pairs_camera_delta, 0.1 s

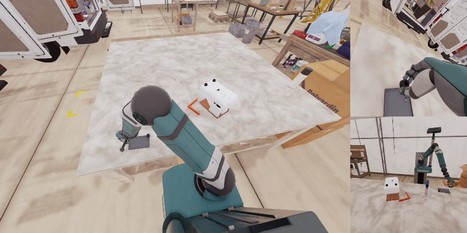R -328 165 779, 0 60 80, -87 -40 30, 18, tips 15 28 125, 24 62 125, 7 61 125. Base. Camera 800, 0 -59 -80

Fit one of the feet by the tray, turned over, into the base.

position x=+32 y=-44 z=-2 rotation rx=+0.0 ry=+3.1 rz=+3.3 grip=-15 thumb thumb_x=+1 thumb_y=+6 thumb_z=-2 index index_x=+0 index_y=-3 index_z=-1 middle middle_x=+0 middle_y=-3 middle_z=-1 | base forward=+0 left=+0 turn_left=+0.0
